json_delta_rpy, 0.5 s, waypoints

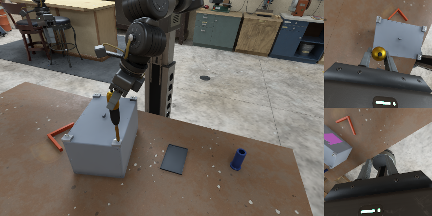R 468 -333 358, 11 21 -97, -19 -96 -23, 39. L 723 323 363, 18 -43 -89, -93 -37 0, 34. Base. Camera 1058 660 678, -72 -38 -58, -50 87 5

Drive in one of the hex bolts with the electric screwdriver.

{"right": {"position": {"x": 1.0, "y": 0.4, "z": -0.1}, "rotation": {"roll": 0.0, "pitch": 0.1, "yaw": 0.0}}, "left": {"position": {"x": 0.3, "y": 0.0, "z": -6.4}, "rotation": {"roll": 0.0, "pitch": 0.2, "yaw": 0.0}, "grip": 0.00}, "base": {"forward": -0.1, "left": 0.0, "turn_left": 0.0}}
